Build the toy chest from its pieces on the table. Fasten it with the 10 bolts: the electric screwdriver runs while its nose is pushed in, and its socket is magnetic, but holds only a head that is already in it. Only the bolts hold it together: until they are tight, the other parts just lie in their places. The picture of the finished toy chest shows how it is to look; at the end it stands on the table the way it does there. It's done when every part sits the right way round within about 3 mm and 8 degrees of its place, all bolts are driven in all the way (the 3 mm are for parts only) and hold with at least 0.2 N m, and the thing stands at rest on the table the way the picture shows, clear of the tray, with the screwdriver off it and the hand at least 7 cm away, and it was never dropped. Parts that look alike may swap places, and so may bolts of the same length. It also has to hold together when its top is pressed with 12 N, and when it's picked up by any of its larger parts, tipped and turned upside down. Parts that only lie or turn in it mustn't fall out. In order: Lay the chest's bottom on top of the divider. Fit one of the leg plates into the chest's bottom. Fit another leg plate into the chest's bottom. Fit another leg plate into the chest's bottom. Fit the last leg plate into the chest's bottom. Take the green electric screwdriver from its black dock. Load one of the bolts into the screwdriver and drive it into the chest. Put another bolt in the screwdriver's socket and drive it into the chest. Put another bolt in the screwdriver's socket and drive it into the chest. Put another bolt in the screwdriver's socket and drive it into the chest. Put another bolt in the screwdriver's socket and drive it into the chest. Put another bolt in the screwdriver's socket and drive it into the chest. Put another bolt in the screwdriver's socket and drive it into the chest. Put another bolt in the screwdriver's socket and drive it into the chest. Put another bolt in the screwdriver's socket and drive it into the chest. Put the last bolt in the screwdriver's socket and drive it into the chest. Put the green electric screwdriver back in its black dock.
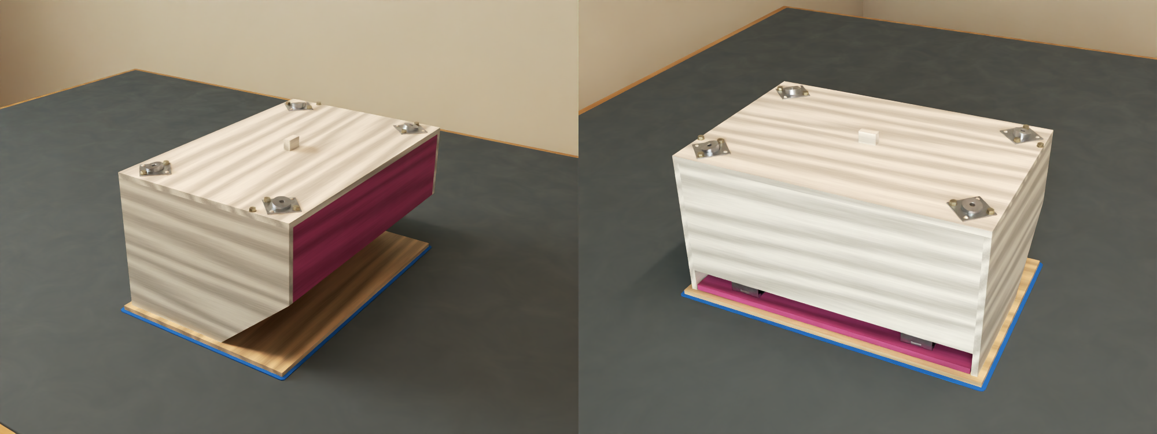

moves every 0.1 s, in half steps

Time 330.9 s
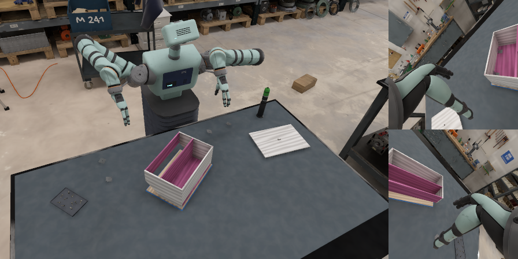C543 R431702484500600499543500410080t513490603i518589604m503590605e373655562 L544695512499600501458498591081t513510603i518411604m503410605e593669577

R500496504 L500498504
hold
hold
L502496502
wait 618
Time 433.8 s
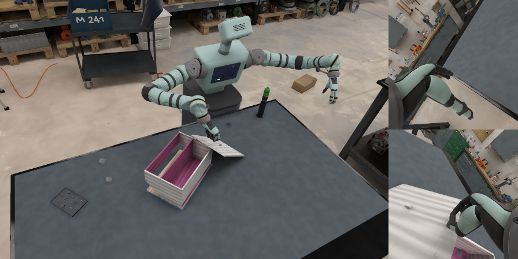C543 R536733480501600499575499434000t515537589i516543591m505538552e454703533 L706720560500600502491498600081t513510603i518411604m503410605e686711644

R498484504 L498484504e500472508
R498466504498500498500e502472504 L496466504498500500500e498440518
R498452504e504456506 L496450506e494424518
R496444504e508448506 L496444508e492422510
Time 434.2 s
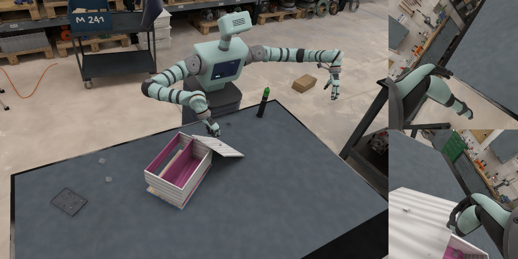C543 R536725480502600498575497434000t515537589i516543591m505538552e454696534 L705711560500600501491499600081t513510603i518411604m503410605e686700648

R498442504e510446506 L498442504e492426504
R500444500e510446506 L500444500e492430498
R500450498e510452504 L502450498e492438496
R500462498e510460504 L500460498e492452496
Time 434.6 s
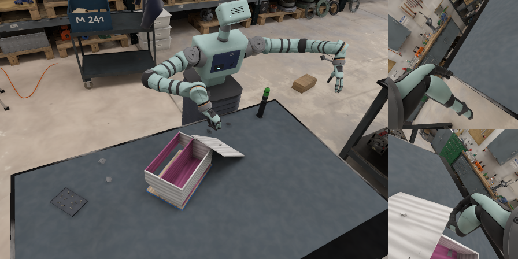C543 R536714480502600498575498434000t515537589i516543591m505538552e455684535 L706700560500600501491499600081t513510603i518411604m503410605e684684649

R500474500500500502500 L498474500e494466496
R498490502 L500490500500500500500
hold
hold
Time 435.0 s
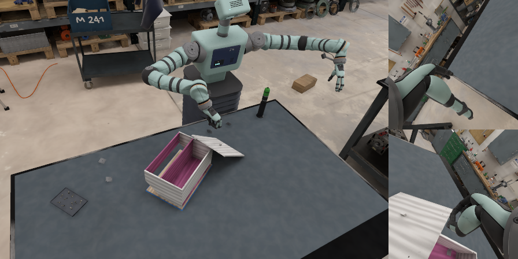C543 R536712480501600498575498434000t515537589i516543591m505538552e456680536 L706699560499600501491499600081t513510603i518411604m503410605e683680649

hold
hold
hold
hold
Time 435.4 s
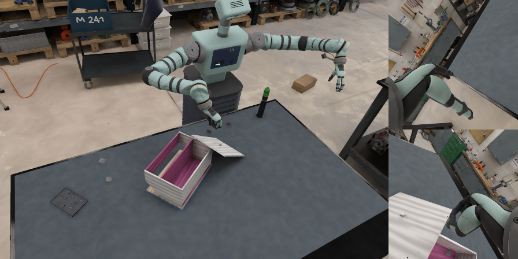C543 R536712480501600498575498434000t515537589i516543591m505538552e456680536 L706698560500600501491499600081t513510603i518411604m503410605e683679649

R498496502
hold
hold
hold
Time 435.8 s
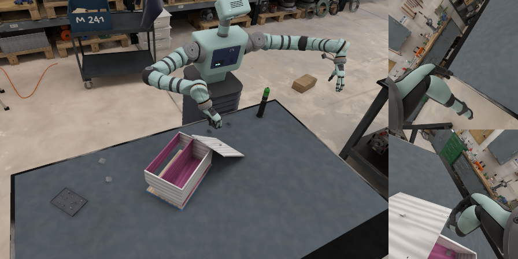C543 R536712480501600498575498434000t515537589i516543591m505538552e456680536 L706699560500600501491499600081t513510603i518411604m503410605e683679649

R502500506498500502500t502510493i502490493m500500502
R508508512494500504500t501503498i501497498m500499504
R516518520490500508500t500495501i499504501m500498507
R523528528484500514500i499503501m500500505
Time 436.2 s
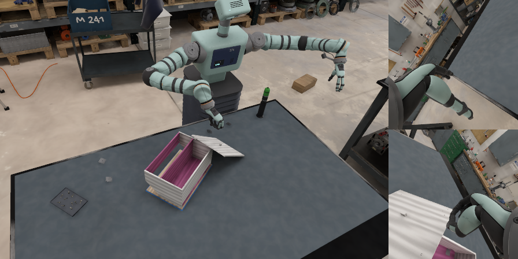C543 R538716483496600493575499434000t514535590i516545591m505536557e456681535 L706698560500600501491499600081t513510603i518411604m503410605e683679649

R531538539478500520500t500493501i499506501m500500505
R539546547475500525500t500497500i500502500m500500504
R543550551471500525500t500494500i499506500
R545552553469500527500t500498500i500501500m500500502
